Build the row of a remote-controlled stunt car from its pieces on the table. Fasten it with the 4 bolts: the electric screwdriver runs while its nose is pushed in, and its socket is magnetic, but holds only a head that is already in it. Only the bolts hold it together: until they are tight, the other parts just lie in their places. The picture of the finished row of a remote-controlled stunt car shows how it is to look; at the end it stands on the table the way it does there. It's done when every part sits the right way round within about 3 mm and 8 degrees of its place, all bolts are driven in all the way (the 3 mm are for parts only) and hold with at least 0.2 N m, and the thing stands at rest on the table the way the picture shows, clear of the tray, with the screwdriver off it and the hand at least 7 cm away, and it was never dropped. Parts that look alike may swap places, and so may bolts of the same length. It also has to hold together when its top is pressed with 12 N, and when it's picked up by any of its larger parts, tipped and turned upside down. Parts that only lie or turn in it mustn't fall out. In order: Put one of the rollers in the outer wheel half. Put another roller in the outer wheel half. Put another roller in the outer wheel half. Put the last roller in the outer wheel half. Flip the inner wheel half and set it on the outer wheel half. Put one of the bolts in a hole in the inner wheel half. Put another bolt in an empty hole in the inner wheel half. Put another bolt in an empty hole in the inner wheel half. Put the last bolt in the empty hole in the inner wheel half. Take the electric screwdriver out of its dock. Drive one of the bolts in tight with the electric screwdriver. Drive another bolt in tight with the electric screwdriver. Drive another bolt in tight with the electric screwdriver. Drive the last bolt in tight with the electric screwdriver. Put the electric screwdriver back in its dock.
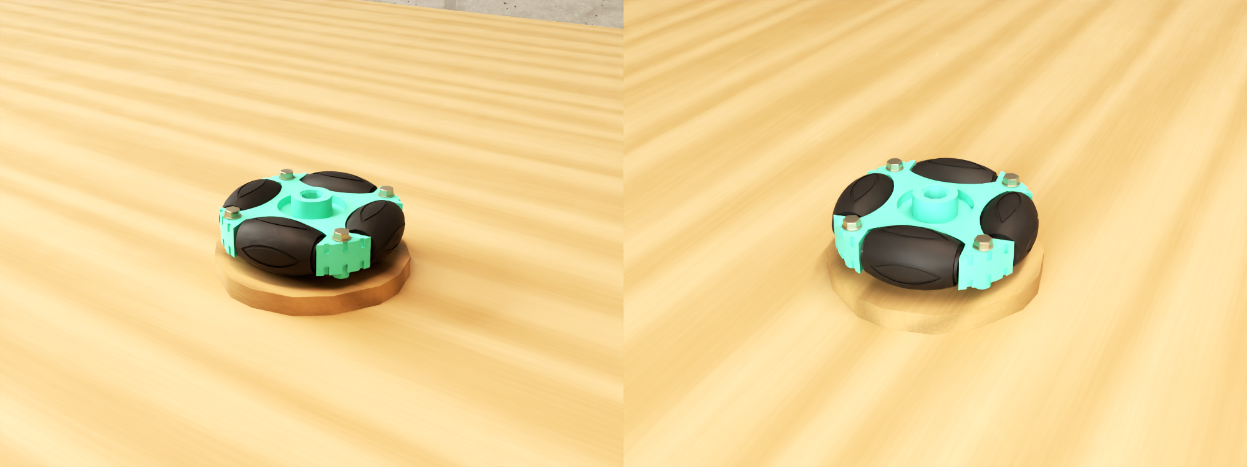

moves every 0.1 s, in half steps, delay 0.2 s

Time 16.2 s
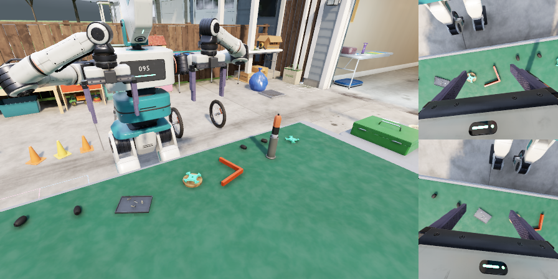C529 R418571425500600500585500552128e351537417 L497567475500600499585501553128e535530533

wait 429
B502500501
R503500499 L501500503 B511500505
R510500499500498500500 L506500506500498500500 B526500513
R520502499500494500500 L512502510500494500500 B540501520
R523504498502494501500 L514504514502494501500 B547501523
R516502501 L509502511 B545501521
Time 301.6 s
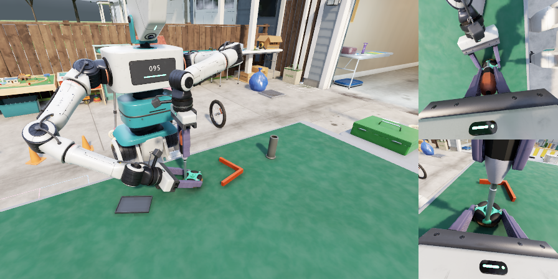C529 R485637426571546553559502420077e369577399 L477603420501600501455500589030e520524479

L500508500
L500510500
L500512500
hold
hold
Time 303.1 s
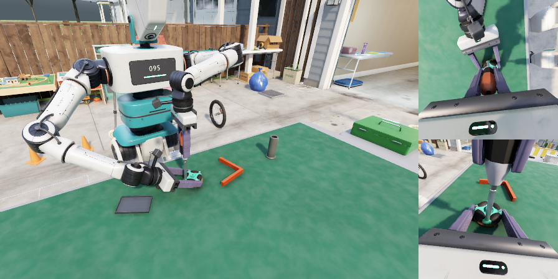C529 R485637426571546553559502419077e369577399 L477604420500600500455500589030e521525479

hold
hold
L499510502
hold
hold
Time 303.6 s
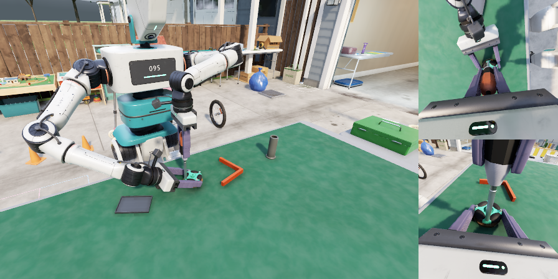C529 R485637426571546553559502419077e369577399 L477604420501600500455500589030e520525479

hold
L500510500
hold
hold
hold
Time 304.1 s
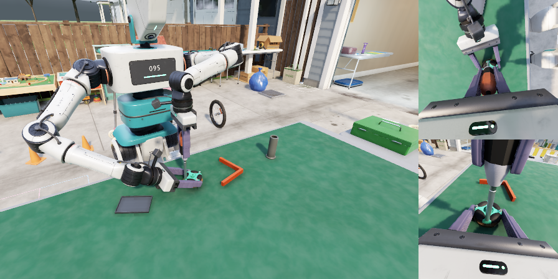C529 R485637426571546553559502419077e369577399 L477604420501600500455500589030e520525479

L500510500
L500512500
hold
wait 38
L500506500
L500500500
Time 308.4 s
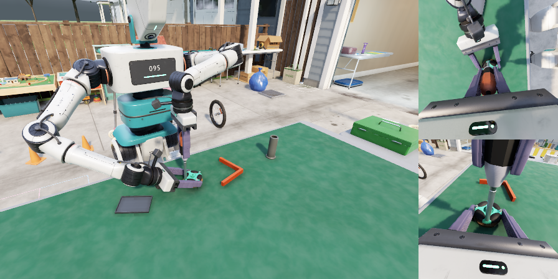C529 R485637426571546553559502419077e369577399 L477604420501600500455500589030e520525479

L500496500
L500496500
L500494500
L500488500
L500486500
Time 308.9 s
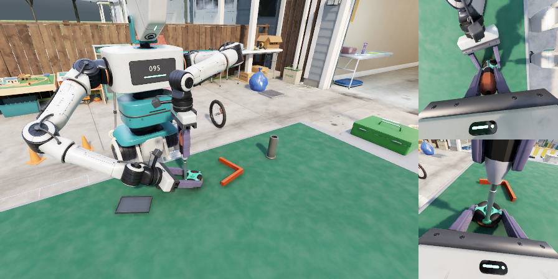C529 R485637426571546553559502419077e369577399 L477603420501600500455500589030e520524479

hold
hold
hold
hold
hold
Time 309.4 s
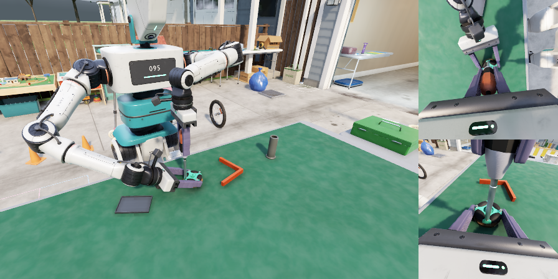C529 R485637426571546553559502420077e369577399 L477601420501600501455500589030e520524480

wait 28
L503490502
L511476506
L526474515
L544484529
L548494532
L541498529e530492533
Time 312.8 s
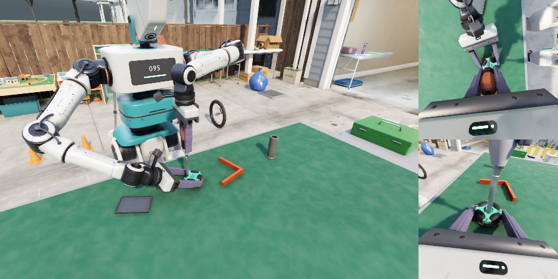C529 R485637426571546553559502420077e369577399 L480598421501600500455500589030e523522482

L531502522
L523504516
L514508508
R497508500 L505512504
L500510500
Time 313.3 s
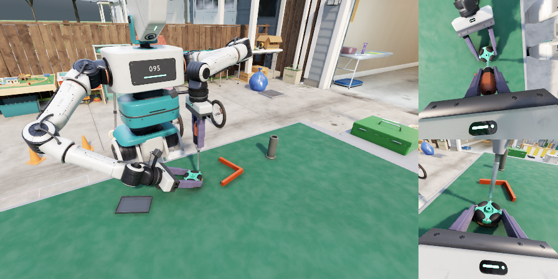C529 R485637426571546553559502420077e369577399 L490598429500600500455500589030e531521491

hold
L500498500
hold
hold
hold
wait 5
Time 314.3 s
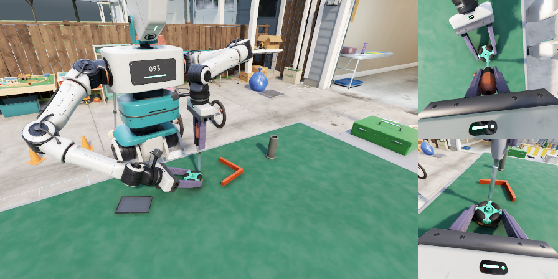C529 R485637426571546553559502419077e369577399 L490600429501600501455500589030e531522491

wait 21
L501500498
L502502497
hold
L500502497
L498504499
L500504500
L502504501
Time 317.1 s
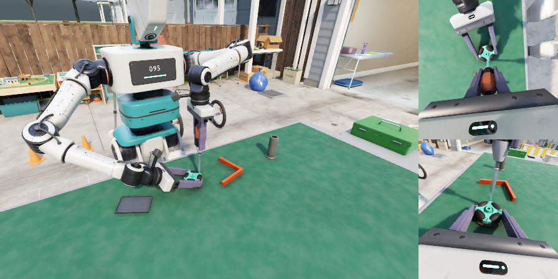C529 R485637426571546553559502419077e369577399 L491601428501600501455500589030e531522490

L502506501
L500508500
L500510500
L501510498
L501512498
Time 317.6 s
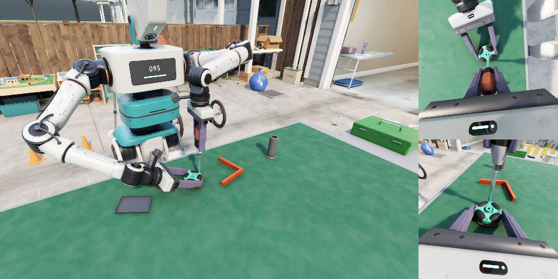C529 R485637426571546553559502419077e369577399 L491602429500600501455500589030e531523490

L501512498
hold
hold
hold
L500510500
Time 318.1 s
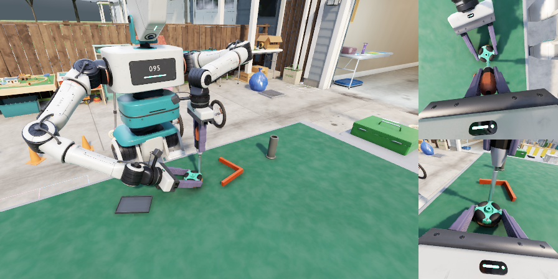C529 R485637426571546553559502419077e369577399 L491603429500600501455499589030e531523490

hold
hold
hold
hold
L503510500
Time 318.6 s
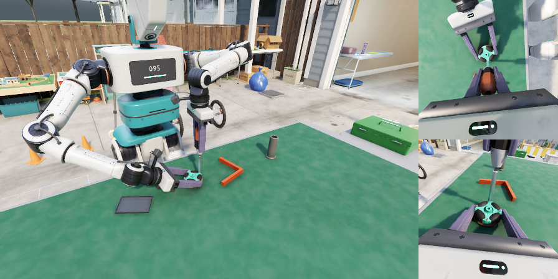C529 R485637426571546553559502419077e369577399 L490603429501600501455500589030e531523490

hold
hold
L501510498
hold
L501510498
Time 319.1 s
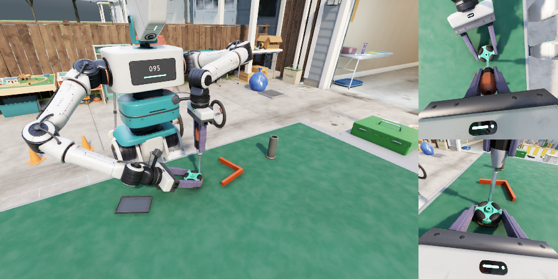C529 R485637426571546553559502419077e369577399 L491603429500600501455499589030e531524490

hold
hold
hold
L501510498
hold
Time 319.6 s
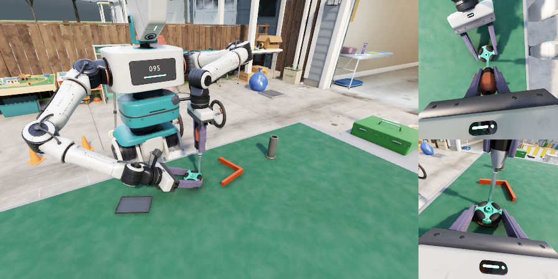C529 R485637426571546553559502419077e369577399 L491603429500600501455499589030e531524490

L503510500
hold
L501510498
hold
L501510498
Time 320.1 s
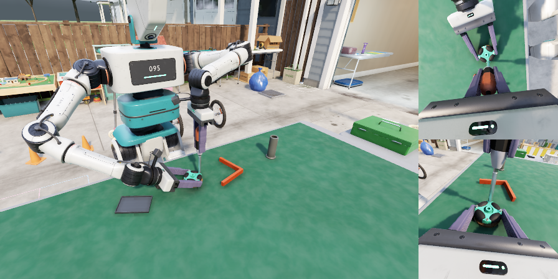C529 R485637426571546553559502419077e369577399 L491604429500600501455499589030e532524490

hold
L503510500
hold
hold
L500512500
